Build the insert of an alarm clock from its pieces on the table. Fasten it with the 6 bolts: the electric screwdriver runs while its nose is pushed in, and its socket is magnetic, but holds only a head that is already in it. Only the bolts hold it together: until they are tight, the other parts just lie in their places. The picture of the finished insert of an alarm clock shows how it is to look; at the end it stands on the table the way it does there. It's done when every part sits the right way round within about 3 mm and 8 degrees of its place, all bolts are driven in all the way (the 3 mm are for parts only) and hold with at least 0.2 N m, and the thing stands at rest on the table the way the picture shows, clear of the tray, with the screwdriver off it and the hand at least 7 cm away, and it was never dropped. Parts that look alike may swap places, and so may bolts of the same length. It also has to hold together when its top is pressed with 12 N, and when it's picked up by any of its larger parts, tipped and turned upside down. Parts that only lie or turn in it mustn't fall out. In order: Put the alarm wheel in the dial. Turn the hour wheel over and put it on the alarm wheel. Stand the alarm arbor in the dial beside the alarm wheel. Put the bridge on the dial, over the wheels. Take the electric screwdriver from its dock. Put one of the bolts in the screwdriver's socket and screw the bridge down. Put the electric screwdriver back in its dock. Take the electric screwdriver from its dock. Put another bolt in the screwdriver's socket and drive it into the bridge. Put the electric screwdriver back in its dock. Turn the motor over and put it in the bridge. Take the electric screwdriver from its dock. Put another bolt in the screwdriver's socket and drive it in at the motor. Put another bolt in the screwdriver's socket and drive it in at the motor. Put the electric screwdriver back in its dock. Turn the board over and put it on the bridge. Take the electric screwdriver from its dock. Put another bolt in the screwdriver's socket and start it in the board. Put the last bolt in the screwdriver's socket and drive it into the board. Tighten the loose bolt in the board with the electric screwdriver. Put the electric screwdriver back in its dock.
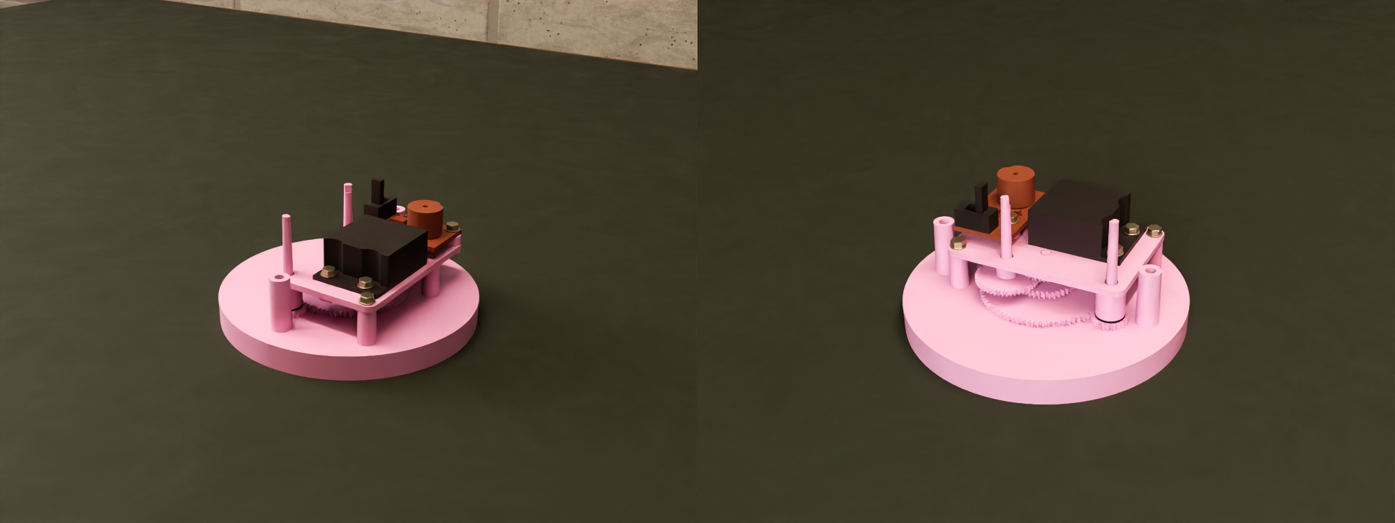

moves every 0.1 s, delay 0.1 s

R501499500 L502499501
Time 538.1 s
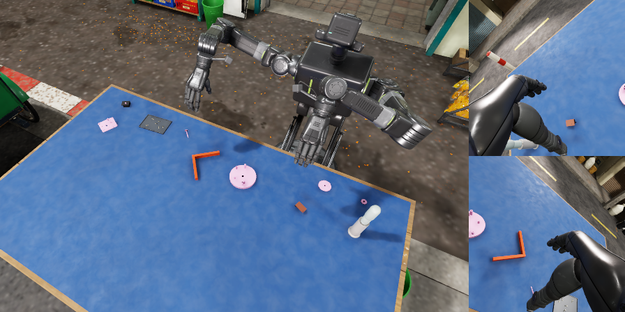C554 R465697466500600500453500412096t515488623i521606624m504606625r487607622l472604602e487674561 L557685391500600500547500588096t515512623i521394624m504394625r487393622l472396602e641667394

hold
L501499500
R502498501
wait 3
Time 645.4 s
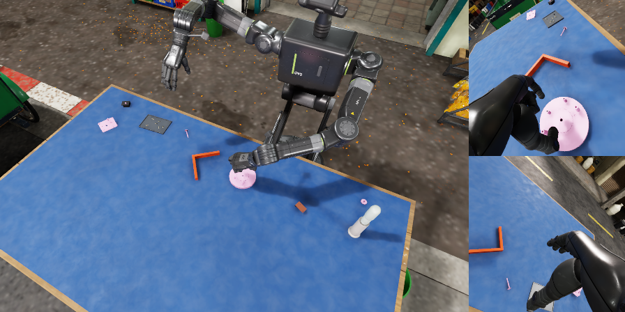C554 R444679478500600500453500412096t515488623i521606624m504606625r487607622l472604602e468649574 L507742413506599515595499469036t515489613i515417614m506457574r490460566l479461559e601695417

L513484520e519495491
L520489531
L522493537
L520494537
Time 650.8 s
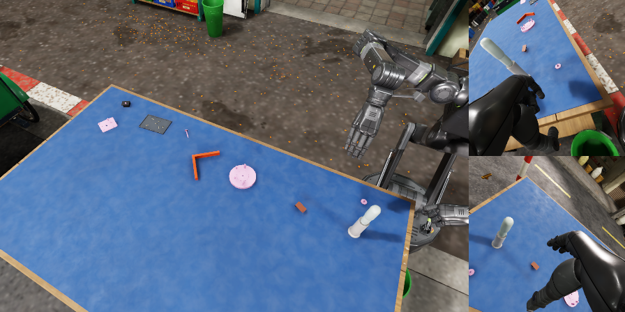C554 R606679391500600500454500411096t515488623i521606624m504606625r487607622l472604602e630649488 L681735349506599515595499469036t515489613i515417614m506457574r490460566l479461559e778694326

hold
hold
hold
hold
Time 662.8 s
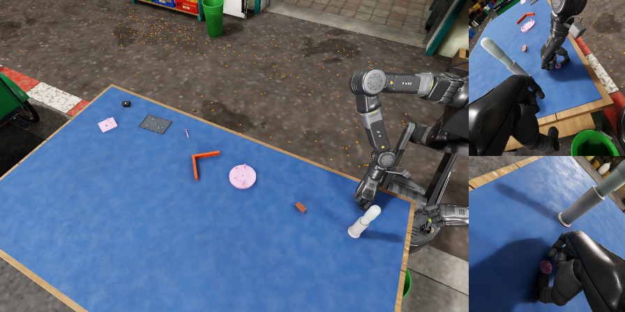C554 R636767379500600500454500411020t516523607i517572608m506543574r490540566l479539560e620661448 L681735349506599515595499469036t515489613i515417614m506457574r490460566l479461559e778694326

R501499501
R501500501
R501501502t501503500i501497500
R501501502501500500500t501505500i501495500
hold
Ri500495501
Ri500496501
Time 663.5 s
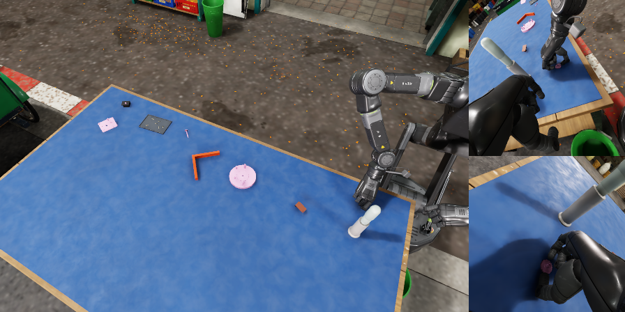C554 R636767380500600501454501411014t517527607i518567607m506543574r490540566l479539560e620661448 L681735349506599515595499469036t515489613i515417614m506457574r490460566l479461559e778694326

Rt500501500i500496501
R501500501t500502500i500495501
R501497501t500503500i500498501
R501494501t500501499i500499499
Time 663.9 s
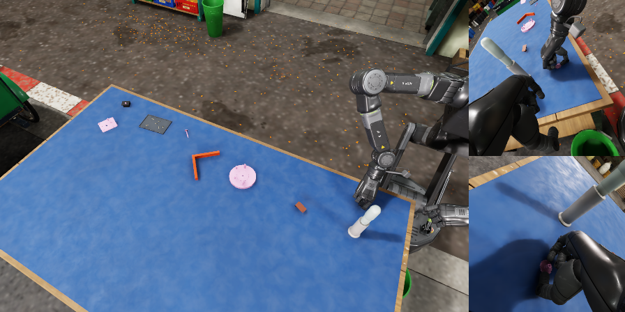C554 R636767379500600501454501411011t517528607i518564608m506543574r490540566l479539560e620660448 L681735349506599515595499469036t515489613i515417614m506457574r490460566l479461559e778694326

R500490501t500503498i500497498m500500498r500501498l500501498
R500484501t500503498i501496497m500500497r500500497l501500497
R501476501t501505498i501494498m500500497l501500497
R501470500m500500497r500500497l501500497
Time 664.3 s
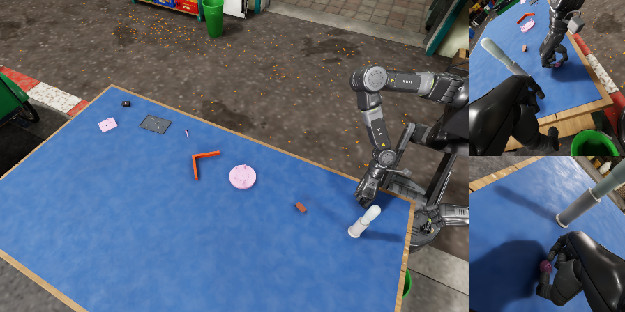C554 R635762380500600501454501411010t517528607i518564608m506544572r490540564l479539558e620656451 L681735349506599515595499469036t515489613i515417614m506457574r490460566l479461559e778694326

R501472500m500500497r500500497
R502480501t500505498m500500497r500500497l500500498
R502489501m500500497r500500497l500500498
Rm500500497l500500498
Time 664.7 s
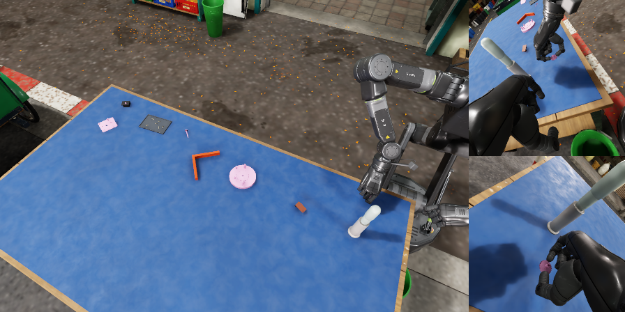C554 R636752380500600501454501411010t518528607i518564608m506544568r490540560l479539555e622649454 L681735349506599515595499469036t515489613i515417614m506457574r490460566l479461559e778694326

R501498500m500500497r500501497l500501498
Rm500500497l500501498
Rm500501498
Rm500501498r499501499l500501499
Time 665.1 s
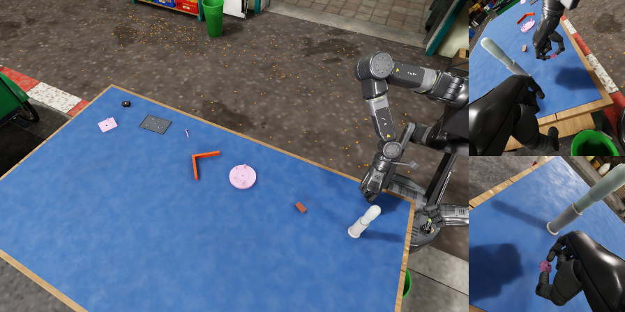C554 R636752380500600501454501411010t518528607i518564608m506544564r491541557l479540552e622649454 L681735349506599515595499469036t515489613i515417614m506457574r490460566l479461559e778694326

Rm500501499
Rr499501499l500501499
Rr500501499
Rr500502499
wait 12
Ri501494497
hold
hold
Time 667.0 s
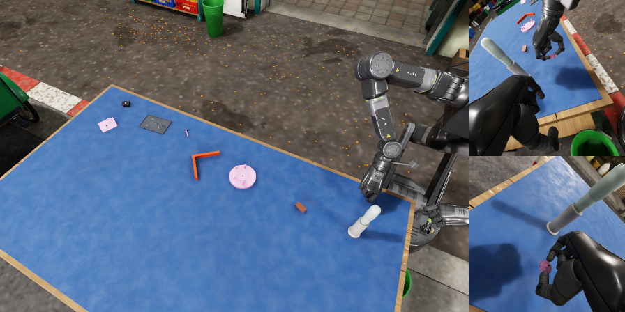C554 R636752380500600501454501411011t518528607i518564608m506545563r490543556l478542551e622649453 L681735349506599515595499469036t515489613i515417614m506457574r490460566l479461559e778694326

hold
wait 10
Rt499505497
hold
hold
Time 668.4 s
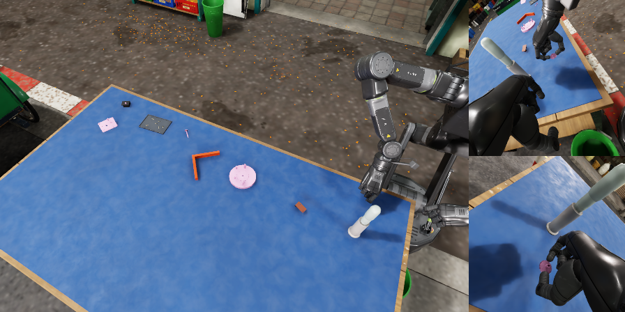C554 R636752380500600501454501411011t517528607i518564608m506545563r490543556l478542551e622649453 L681735349506599515595499469036t515489613i515417614m506457574r490460566l479461559e778694326

Rt500505498
B500499500
B500496500
B500491500
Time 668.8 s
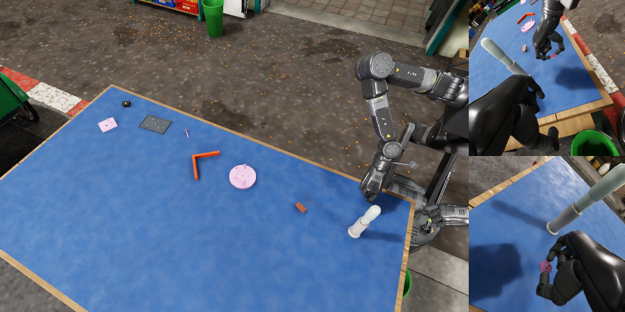C554 R635752380500600501454501411011t517528607i518564608m506545563r490543556l478542551e622649454 L681735349505599515595499469036t515489613i515417614m506457574r490460566l479461559e777694326

B500485500
B500480500
B500476500
B500472501
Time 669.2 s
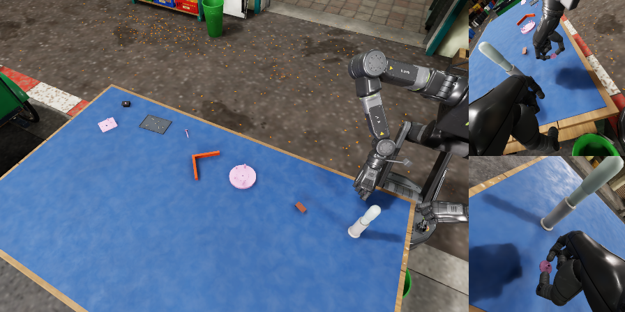C554 R628752384500600501454501411011t517528607i518564608m506545563r490543556l478542551e614649458 L673735353506599515595499469036t515489613i515417614m506457574r490460566l479461559e770694330

B499467501
B499463500
B500459500
B500456500
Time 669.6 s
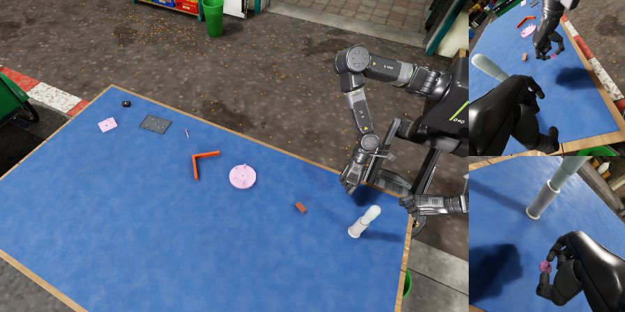C554 R614752392500600501454501411011t517528607i518564608m506545563r490543556l478542551e600649465 L660734360505599515595499469036t515489613i515417614m506457574r490460566l479461559e756694338

B499452501
B499448501
B500446501
B500444500
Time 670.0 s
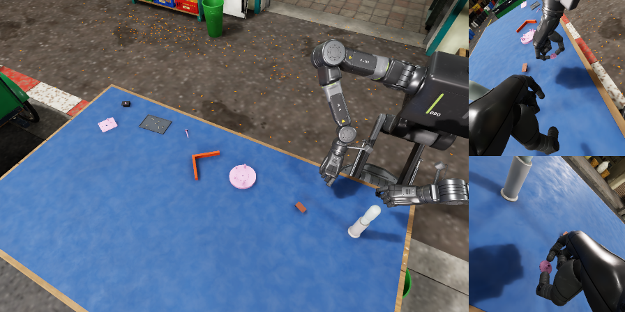C554 R594752402500600501454501411011t517528607i518564608m506545563r490543556l478542551e580649475 L640735371506599515595499469036t515489613i515417614m506457574r490460566l479461559e736694348

R501499500 B499441500
B499439501
B499437501
B499436501
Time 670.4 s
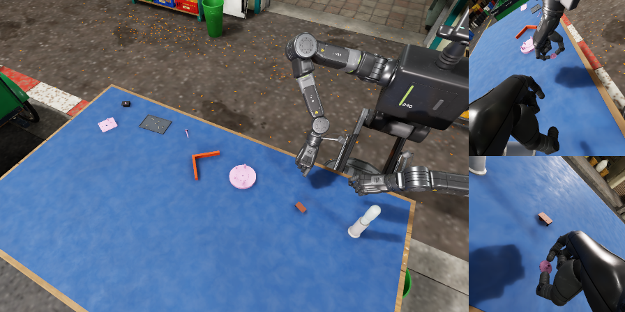C554 R570752414500600501455501411011t517528607i518564608m506545563r490543556l478542551e556649488 L616735383505599515595499470036t515489613i515417614m506457574r490460566l479461559e713694361

B499436501
B500436500
B500435500
B499436501
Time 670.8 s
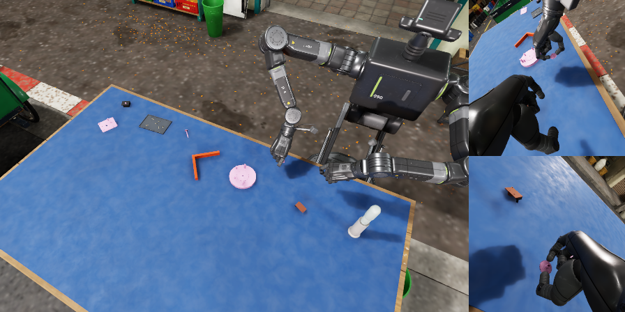C554 R545752428500600501455501411011t517528607i518564608m506545563r490543556l478542551e531649501 L591735396506599515595499470036t515489613i515417614m506457574r490460566l479461559e688694374

B499436501
B499437501
B500438501
B500442500
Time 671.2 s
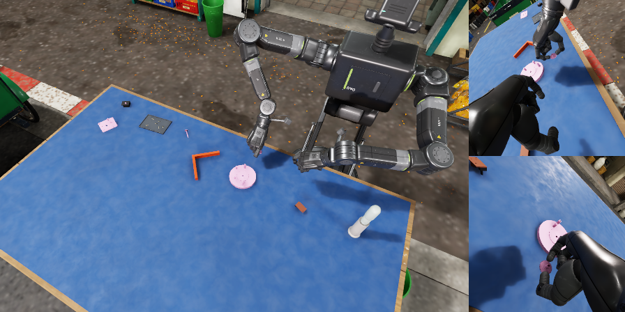C554 R520752440500600501455501411011t517528607i518564608m506545563r490543556l478542551e506649513 L566735409506599515595499470036t515489613i515417614m506457574r490460566l479461559e663694387

B499443500
B499446501
B499447501
B499450500
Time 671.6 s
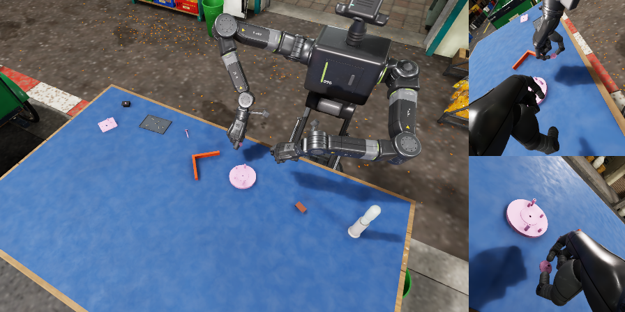C554 R499752451500600501455501411011t517528607i518564608m506545563r490543556l478542551e484649524 L545735420505599515595499470036t515489613i515417614m506457574r490460566l479461559e642694399

B500455500
B500459501
B500463501
B500466500
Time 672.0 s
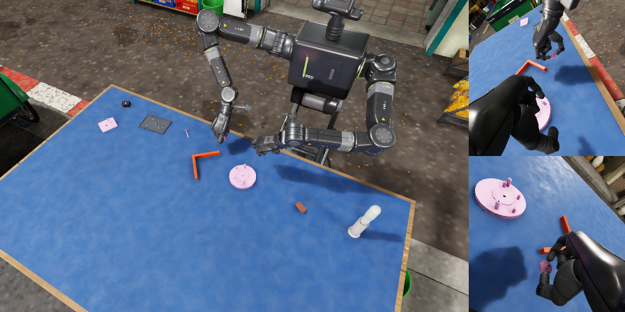C554 R482752460500600501455501411011t517528607i518564608m506545563r490543556l478542551e468649533 L528735429505599515596499470036t515489613i515417614m506457574r490460566l479461559e626694407

B500471500
Rt501505497 B499475500
B499480500
B500485500
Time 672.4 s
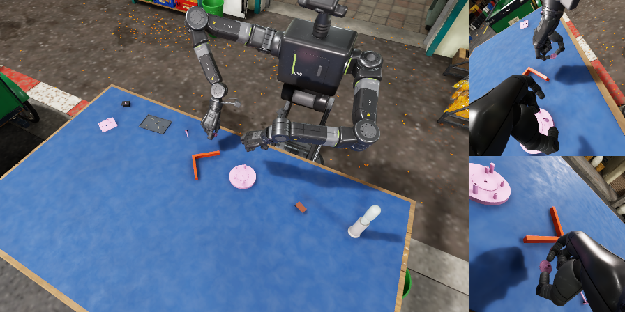C554 R472752465500600501455501411011t518528607i518564608m506545563r490543556l478542551e458649538 L518735434506599515595499470036t515489613i515417614m506457574r490460566l479461559e616694413

Rt500505498 B500490500
B500495500
hold
hold
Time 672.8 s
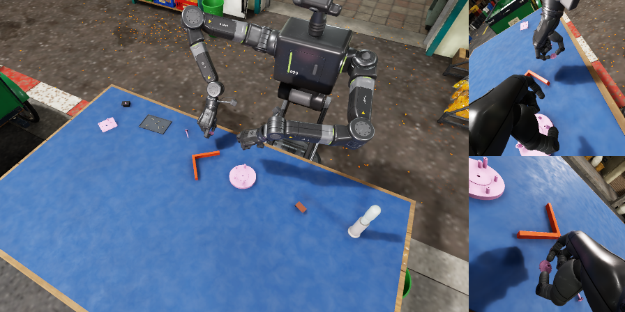C554 R470752466500600501455501411011t518528607i518564608m506545563r490543556l478542551e455649539 L516735435505599515596499470036t515489613i515417614m506457574r490460566l479461559e613694414

hold
hold
hold
hold
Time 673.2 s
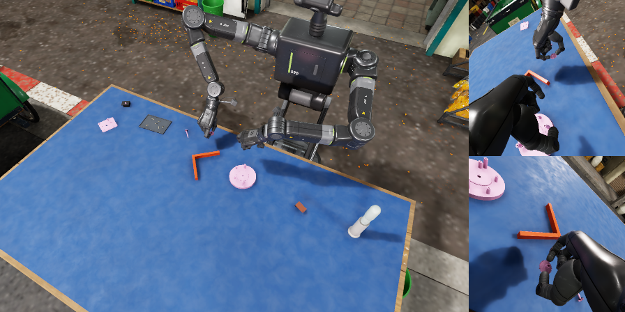C554 R470752466500600501455501411011t518528607i518564608m506545563r490543556l478542551e455649539 L516735435505599515595499470036t515489613i515417614m506457574r490460566l479461559e613694414

hold
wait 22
R502498500 Lt501496494i501504494
R503496498500502498500 L502497499503498501500t502491494i502509494
R505494496500505495500 L502496498506496501500t500497500i500503500
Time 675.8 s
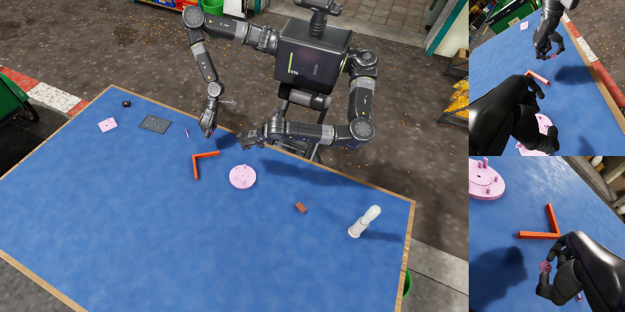C554 R470752466501600501454502411011t518528607i518564608m506545563r490543556l478542551e455649539 L516734435505599516596500471030t516484608i516422609m506457574r490460566l479461559e613694414

R507492494501507492500 L503495496509495502500t500490498i501509497m500500498r500500498l500499498
R509490493501509490500 L504494494511493503500t501482493i503517492m500500497r500500497l501500497
R511488491501511488500 L505494492514491503500t502478489i504521488m500500497r500500497l501500497
R512487490501513486500 L505494493516491503500t503483492i503515493m500500497r500500497l501499497
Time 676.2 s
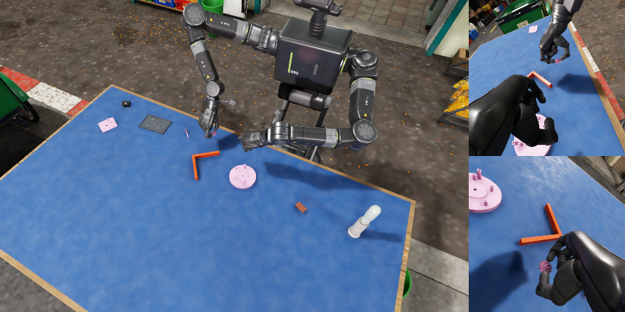C554 R474748463516599501444510418011t518528607i518564608m506545563r490543556l478542551e457645536 L517732433500595532598507481004t517467603i519439602m506457571r490460563l479461557e617698414

R513487490501513485500 L505493493516490503500t500511504i498489506m500500502r500500502l500500503
R513486490501513486500 L505493493516490503500t499516506i497485508m500500502r500500502l499500503
R513486490501513486500 L505493493516490504500m500500503l500500504
R513486489501513486500 L505493493517490504500m500500502r500500502l500500501
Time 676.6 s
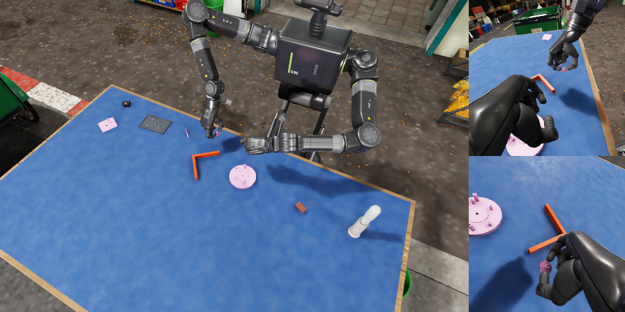C554 R479743458536593498433524430011t517528607i518564608m506545563r490543556l478542551e460639533 L518729431489584552599514498017t517476606i517430608m506457572r490460565l479461559e623703415

R512487490501513486500 L506494493516490503500
R512488490501513486500 L506494494516491503500
R513488491501513486500 L506494495516491504500
R514488491501513486500 L506494495516490504500
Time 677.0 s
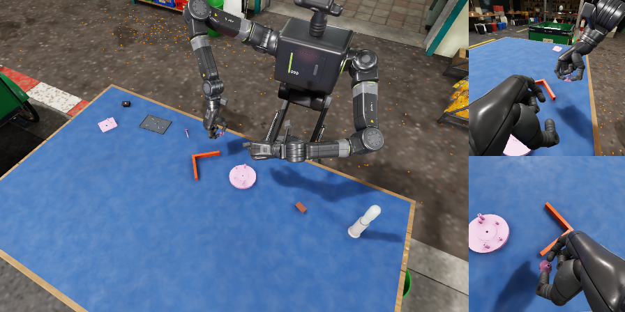C554 R485738453553584490427539444011t517528607i518564608m506545563r490543556l478542551e461636530 L519726429477569568597517515019t517477606i517429608m506457574r490460566l479461559e628709417

R514487490501513485500 L506495495517490503500e515511505
R514487489501513485500 L506495494517490503500
R514488490501513486500 L505494494516490503500
R514489492501512486500 L505494494516490504500
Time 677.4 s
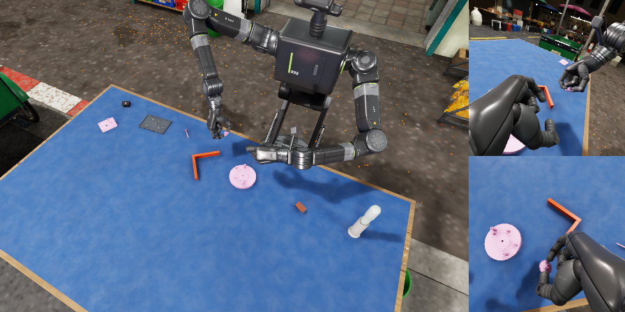C554 R491732448568570478428557460011t517528607i518564608m506545563r490543556l478542551e461637530 L521723426462548579592514536019t517477606i517429608m506457574r490460566l479461559e634714419

R513488492501513486500 L506494495516491504500
R513488492501513486500 L506494495516491503500
R514488492500513486500 L507494495516490503500
R514489492500513485500 L507494495517490504500
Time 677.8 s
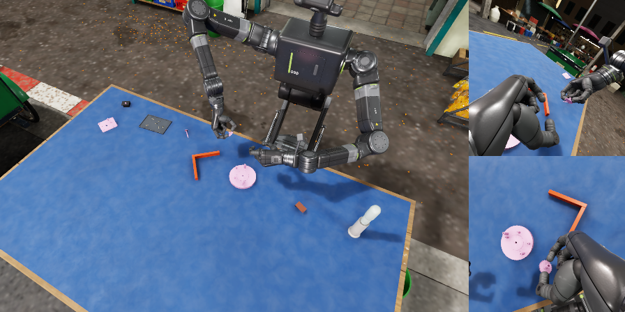C554 R496727444575557467434570472011t517528607i518564608m506545563r490543556l478542551e460639531 L522721424451530582587509549019t517477606i517429608m506457574r490460566l479461559e640719422

R515489492501513485500 L506494496516490504500
R515489492501513486500 L505494497516490503500
R516488491501513486500 L505494497516490503500
R516488491501512486500 L505494497516491504500
